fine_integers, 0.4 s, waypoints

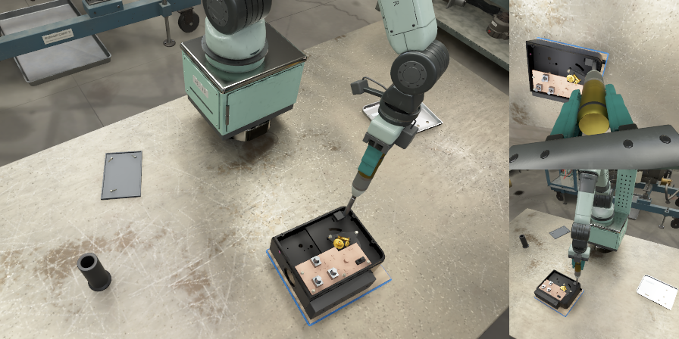R 435 15 242, 6 -10 -99, -25 96 -11, 33. Camera 662 -489 829, -46 40 -80, 57 82 8
43505,1480,24160,-4016,30657,-1701,3269

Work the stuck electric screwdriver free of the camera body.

43474,2243,24190,-4073,30683,-2176,67
